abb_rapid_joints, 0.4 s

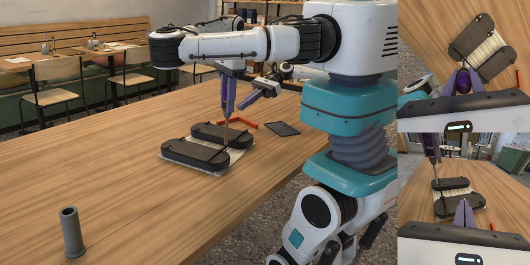R joints 42 32 -59 89 105 -49 116, 470 43 130, 3 89 -45, 100 -3 -1, 2. L joints 83 62 -79 134 90 -96 -30, 326 230 206, 0 1 -100, 98 -20 0, 32. Torso joints 388. Base. Camera -483 880 565, 76 -51 -40, -55 -83 0
T_ROB_R: MoveAbsJ [42.4,31.9,-58.8,88.6,105.0,-49.2,116.1], vmax, fine, tool0;
T_ROB_R: g_MoveTo 1.7;
T_ROB_L: MoveAbsJ [82.9,61.9,-79.2,134.0,90.4,-95.9,-29.8], vmax, fine, tool0;
T_ROB_L: g_MoveTo 32.0;
Set_torso [387.5];
Set_base [0.0,0.0,0.0];

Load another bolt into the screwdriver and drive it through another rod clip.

T_ROB_R: MoveAbsJ [46.3,16.5,-62.3,72.1,103.1,-47.8,112.0], vmax, fine, tool0;
T_ROB_R: g_MoveTo 0.1;
T_ROB_L: MoveAbsJ [82.9,61.9,-79.1,134.1,90.4,-95.9,-29.8], vmax, fine, tool0;
T_ROB_L: g_MoveTo 0.0;
